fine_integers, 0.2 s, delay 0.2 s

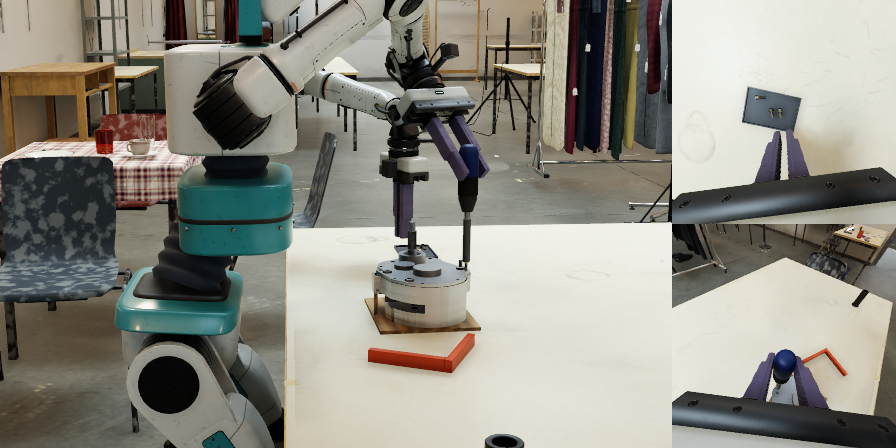R 440 -70 258, 35 -61 -71, -86 -50 0, 34. L 372 352 58, 0 0 -100, 41 -91 0, 10. Base. Camera 140 -1693 519, 4 98 -21, 100 -4 -1
43993,-7026,25845,22494,-12910,9293,3409,37229,35200,5831,30717,6547,-45,986,0,0,0

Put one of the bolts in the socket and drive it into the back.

43957,-7202,25778,22513,-12909,9270,2422,37213,35201,5809,30716,6547,-47,993,9,0,0
